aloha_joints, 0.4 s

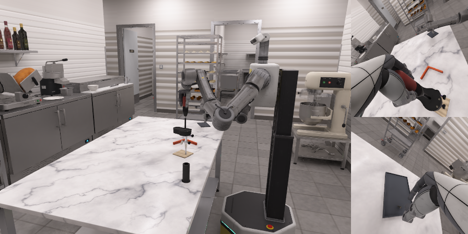R joints 10 11 -1 95 -27 -107 89, 503 -453 806, 0 -1 -100, -9 -100 1, 3, tips 17 37 122, 19 64 124, 6 47 80, -11 44 71. L joints 27 54 -1 131 85 -93 -4, 519 276 1108, 0 -1 -100, -50 86 -1, 28, tips 15 -29 134, 25 -73 135, 7 -74 135, -11 -68 131. Torso joints 795. Base. Camera 136 1793 1424, 28 -93 -24, -96 -29 0
[0.473, 0.934, -0.017, 2.287, 1.479, -1.629, -0.066, 0.27, 0.015, -0.029, 0.134, 0.025, -0.073, 0.135, 0.007, -0.074, 0.135, -0.011, -0.068, 0.131, 0.178, 0.201, -0.010, 1.659, -0.466, -1.872, 1.545, 0.03, 0.017, 0.037, 0.122, 0.019, 0.064, 0.124, 0.006, 0.047, 0.080, -0.011, 0.044, 0.071, 0.795, 0.000, 0.000, 0.000]

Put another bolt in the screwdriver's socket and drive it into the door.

[0.470, 0.932, -0.021, 2.284, 1.472, -1.625, -0.071, 0.13, 0.018, -0.072, 0.114, 0.022, -0.046, 0.124, 0.007, -0.059, 0.129, -0.011, -0.068, 0.131, 0.178, 0.201, -0.010, 1.659, -0.466, -1.872, 1.545, 0.03, 0.017, 0.037, 0.122, 0.018, 0.065, 0.123, 0.006, 0.047, 0.080, -0.011, 0.044, 0.071, 0.795, 0.000, 0.000, 0.000]
